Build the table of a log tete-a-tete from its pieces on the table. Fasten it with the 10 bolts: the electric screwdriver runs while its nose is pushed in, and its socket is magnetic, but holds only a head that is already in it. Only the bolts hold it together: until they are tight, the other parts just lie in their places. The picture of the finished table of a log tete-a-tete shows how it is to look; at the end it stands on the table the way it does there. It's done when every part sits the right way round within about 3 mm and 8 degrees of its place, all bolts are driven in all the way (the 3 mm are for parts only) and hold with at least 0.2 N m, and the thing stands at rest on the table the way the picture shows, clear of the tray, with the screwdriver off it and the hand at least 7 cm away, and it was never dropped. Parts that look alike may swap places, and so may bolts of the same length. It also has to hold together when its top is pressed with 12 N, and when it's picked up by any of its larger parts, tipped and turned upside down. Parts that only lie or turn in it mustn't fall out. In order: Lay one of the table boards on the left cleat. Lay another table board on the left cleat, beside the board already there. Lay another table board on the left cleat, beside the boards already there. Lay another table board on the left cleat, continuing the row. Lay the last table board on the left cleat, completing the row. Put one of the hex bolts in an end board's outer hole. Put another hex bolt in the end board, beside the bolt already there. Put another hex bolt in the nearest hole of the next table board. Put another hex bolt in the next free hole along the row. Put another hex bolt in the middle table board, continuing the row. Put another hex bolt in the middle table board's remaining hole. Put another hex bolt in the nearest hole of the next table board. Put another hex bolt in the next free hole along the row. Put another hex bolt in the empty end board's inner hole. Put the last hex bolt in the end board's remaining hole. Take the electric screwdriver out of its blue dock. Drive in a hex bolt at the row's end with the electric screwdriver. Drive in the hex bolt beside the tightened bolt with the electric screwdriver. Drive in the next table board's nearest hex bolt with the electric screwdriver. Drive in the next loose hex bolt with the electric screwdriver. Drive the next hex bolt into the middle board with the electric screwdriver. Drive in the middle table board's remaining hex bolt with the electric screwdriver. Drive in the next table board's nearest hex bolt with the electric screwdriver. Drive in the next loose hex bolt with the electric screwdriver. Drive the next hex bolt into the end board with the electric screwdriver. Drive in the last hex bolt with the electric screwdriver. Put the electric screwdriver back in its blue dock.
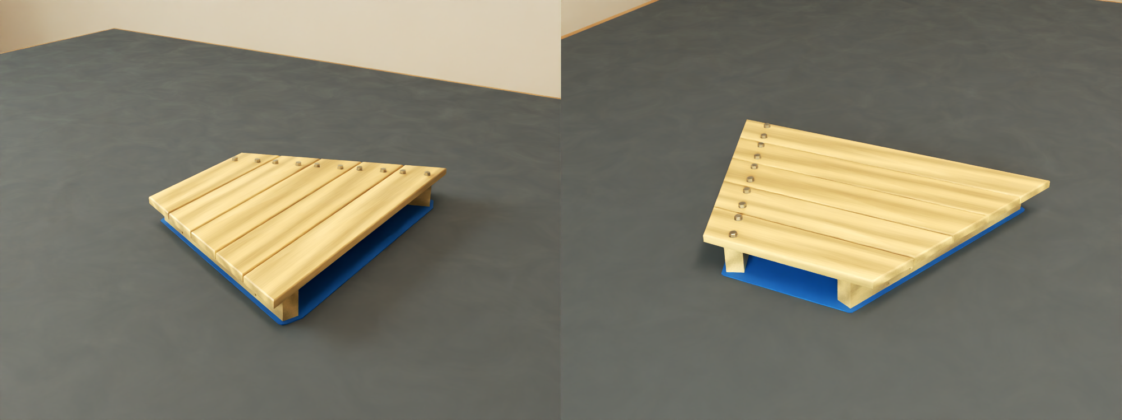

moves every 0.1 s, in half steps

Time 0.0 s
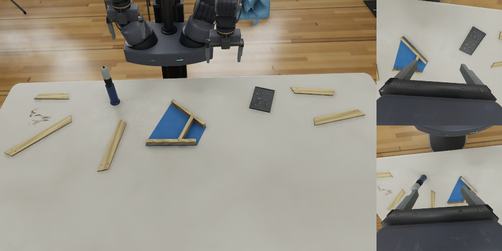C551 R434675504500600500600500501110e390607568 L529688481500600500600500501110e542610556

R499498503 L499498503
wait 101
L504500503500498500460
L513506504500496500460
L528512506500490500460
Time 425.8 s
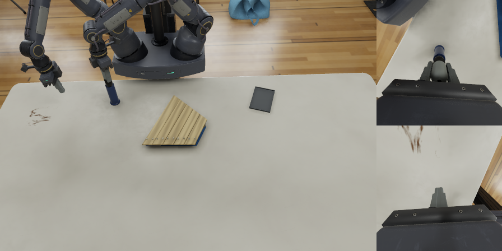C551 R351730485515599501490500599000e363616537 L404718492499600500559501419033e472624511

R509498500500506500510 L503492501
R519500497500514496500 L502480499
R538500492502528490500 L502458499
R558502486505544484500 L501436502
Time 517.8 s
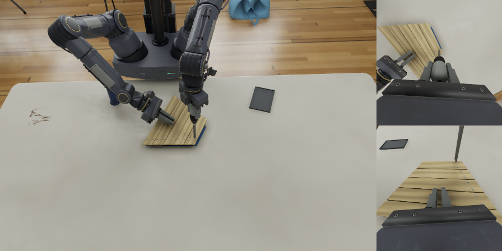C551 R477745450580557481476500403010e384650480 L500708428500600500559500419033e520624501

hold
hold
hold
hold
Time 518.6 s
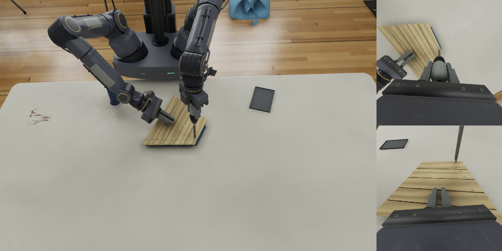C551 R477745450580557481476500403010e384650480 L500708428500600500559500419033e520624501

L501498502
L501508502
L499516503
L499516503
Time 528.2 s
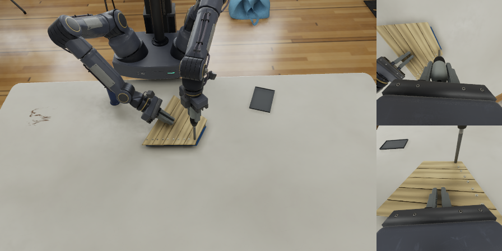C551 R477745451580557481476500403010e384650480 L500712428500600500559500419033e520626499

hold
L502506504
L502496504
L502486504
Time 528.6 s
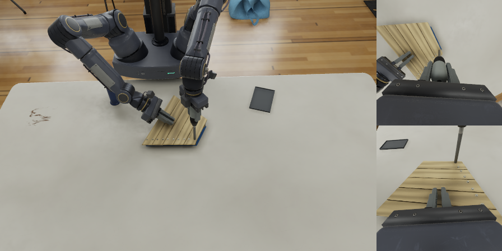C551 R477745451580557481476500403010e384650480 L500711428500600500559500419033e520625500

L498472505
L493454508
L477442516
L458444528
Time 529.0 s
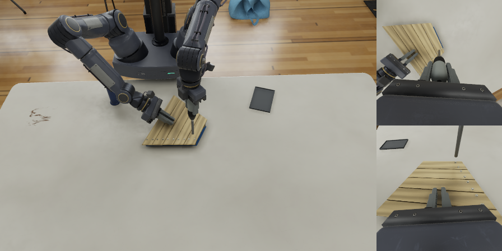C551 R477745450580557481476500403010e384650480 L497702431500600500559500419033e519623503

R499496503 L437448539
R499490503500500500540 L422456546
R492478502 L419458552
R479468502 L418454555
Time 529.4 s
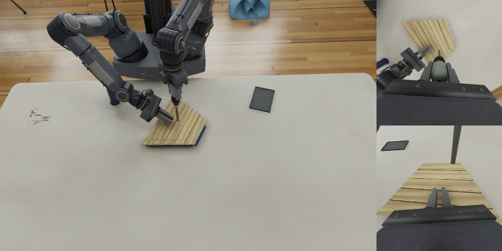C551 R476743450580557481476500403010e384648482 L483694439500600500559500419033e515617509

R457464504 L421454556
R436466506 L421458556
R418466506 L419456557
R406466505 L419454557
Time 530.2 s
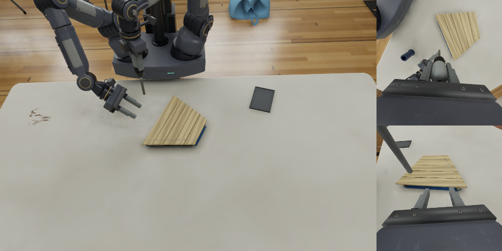C551 R439728452580557481476500403050e373630501 L446678464500600500559500419033e504612518

R400474501 L414502557
R398472502 L412506560
R403472502 L414508557
R404472501 L413508555
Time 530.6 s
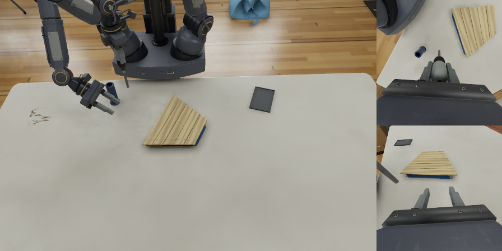C551 R417722453580557481476500403050e368626509 L427680477500600500559500419033e494612519

R411474500 L412508557
R419476503 L413506559
R439482504 L420508554
R463488503 L431514546
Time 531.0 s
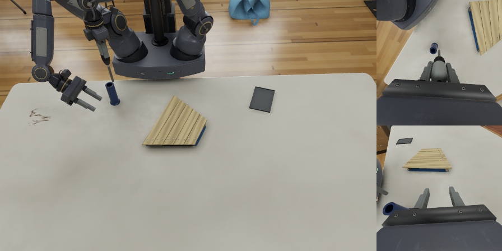C551 R401718453580557481476500403050e365624514 L409683489500600500559500419033e482614520

R485492501 L454516532
L476514519
L493508508
hold
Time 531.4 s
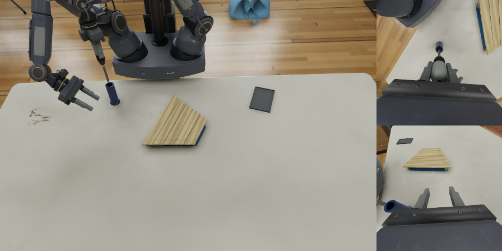C551 R399717453580557481476501403050e365624514 L404686492500600500559500419033e476616521

hold
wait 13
L504502503
L504508503
L501524502
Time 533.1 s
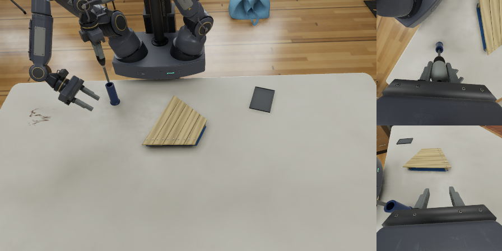C551 R399717453580557481476501403050e365624514 L404687492500600500559500419033e476616521

L499544503
L500562504
L502570504
L502570504
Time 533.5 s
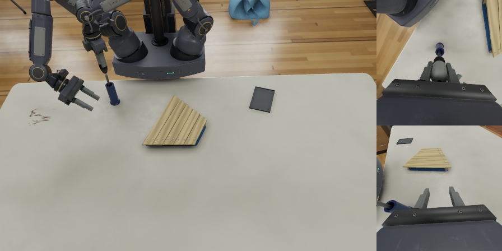C551 R399717453580557481476501403050e365624514 L403699492500600500559500419033e474618519

L502566504
L501552502
L503536501
L503522501
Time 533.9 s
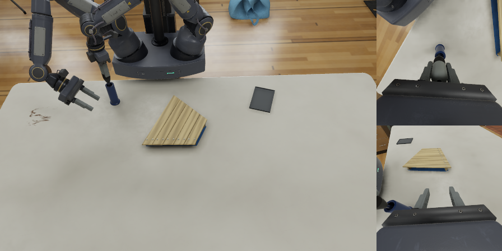C551 R399717453580557481476501403050e365624514 L403712492500600500559500419033e471621516

L503512501
L503504501
hold
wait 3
L501498502
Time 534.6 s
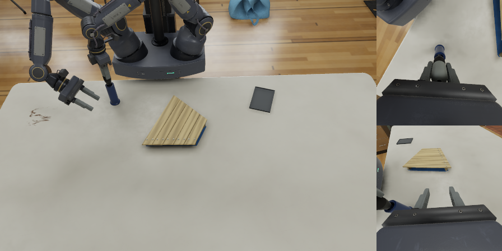C551 R399717453580557481476501403050e365624514 L403714492500600500559500419033e471621516

L501502502
L502506504
L502506504
L501504502
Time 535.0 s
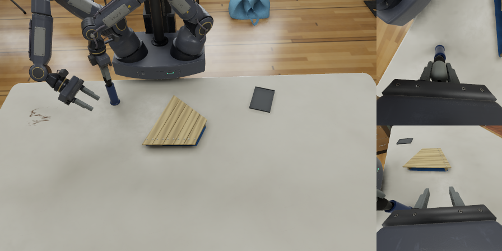C551 R399717453580557481476501403050e365624514 L403715492500600500559500419033e470622516

L503504501
L503504501
L502506504
L502506504
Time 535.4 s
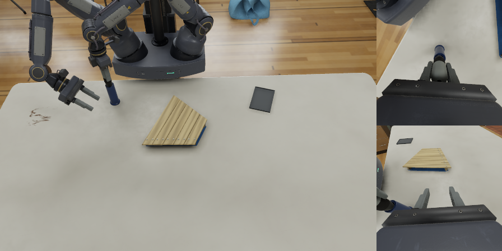C551 R399717453580557481476501403050e365624514 L403717492500600500559500419033e470622515

L500506504
L500504504
L501496502500500500500
hold
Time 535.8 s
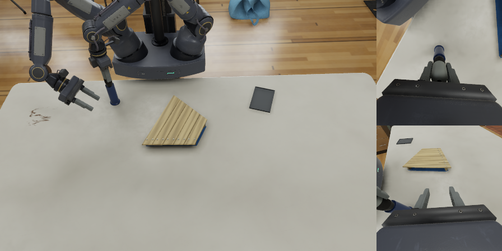C551 R399717453580557481476500403050e365624514 L404718492500600499559499419033e469622515

hold
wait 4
L501500502500500500531
hold
hold
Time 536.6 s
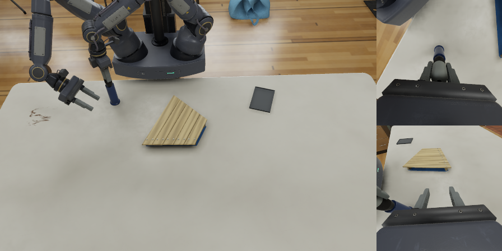C551 R399717453580557481476500403050e365624514 L404718492501600500559499419033e469623515

L502498504
L504498503
hold
L503496501
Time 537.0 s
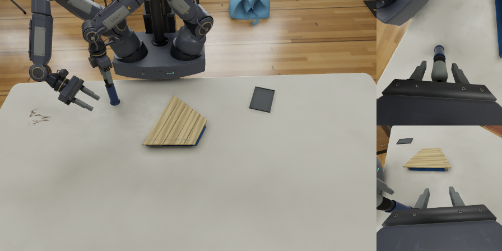C551 R399717453580557481476501403050e365624514 L403717492501600500559499419064e469622515

L503484501
L503466501
L504444503
L502428504
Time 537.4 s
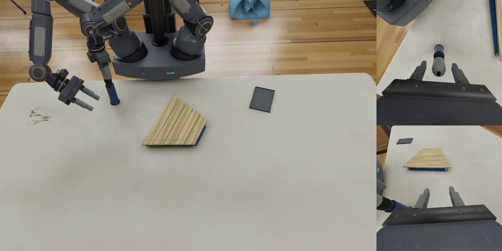C551 R399717453580557481476501403050e365624514 L404709492501600500559499419064e471620517

L502418504
L502426504
L502444504
L503468501500500500500
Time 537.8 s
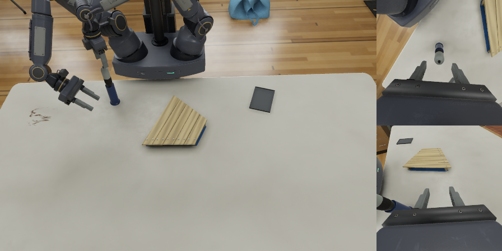C551 R399717453580557481476500403050e365624514 L404695492500600500559499419064e475617519

L503484501
hold
hold
hold
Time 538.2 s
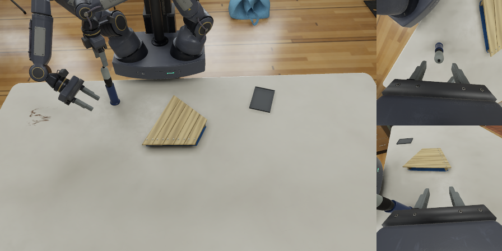C551 R399717453580557481476501403050e365624514 L404694492500600500559499419064e475617520

hold
hold
hold
hold
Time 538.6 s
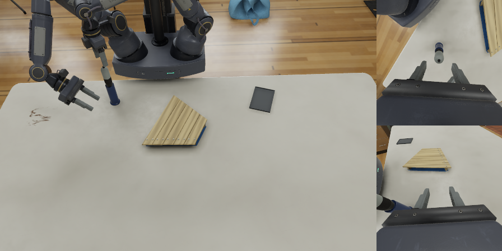C551 R399717453580557481476501403050e365624514 L404694492500600500559499419064e475617520

done
